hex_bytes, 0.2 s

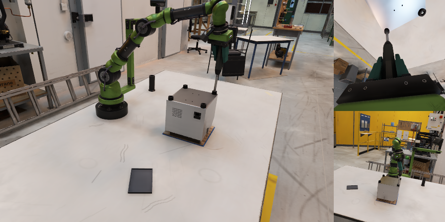R 247 215 978, 24 93 26, -74 0 68, 33. Camera 563, 2 45 90, 100 -5 0

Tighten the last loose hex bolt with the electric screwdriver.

7F38007E1800800800FEA
